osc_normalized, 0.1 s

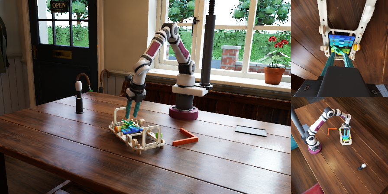R 418 -106 99, -18 -29 -94, 86 -51 0, 30. Camera 1375 488 471, -85 -46 -24, -49 87 3

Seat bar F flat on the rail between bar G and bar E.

[-0.009, 0.002, -0.003, -0.022, -0.044, -0.021, 0.43]
